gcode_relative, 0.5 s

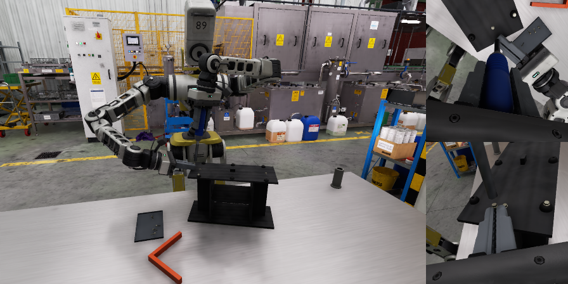R 442 -92 203, -8 95 -30, 100 8 0, 2. L 440 -56 358, -1 -16 -99, 50 -85 14, 29. Base. Camera 1197 -186 570, -92 21 -34, 22 97 1

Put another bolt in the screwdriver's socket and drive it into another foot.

T1 G91 G1 X0.0 Y0.0 Z0.0 A0.0 B0.0 C0.0 S0.4
T2 G91 G1 X-0.5 Y-1.9 Z-6.4 A0.0 B0.0 C0.0 S0.4
